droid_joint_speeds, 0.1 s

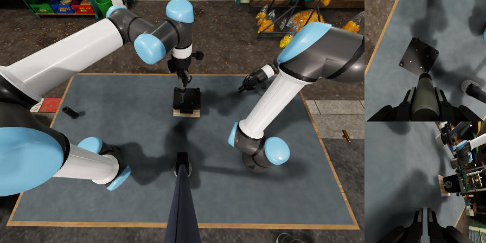R joints -30 22 109 80 61 -48, 495 -385 90, -34 76 -55, 10 62 78, 8. L joints 40 -1 93 93 90 -22, 352 5 333, 1 -2 -100, -88 -47 0, 36. Camera -99 1 842, 43 0 -90, 1 -100 0

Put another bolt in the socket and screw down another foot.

[-0.02, -0.12, 0.06, 0.30, 0.14, -0.50, 0.89, -0.14, -0.24, 0.22, -0.02, 0.00, -0.14, 0.69]
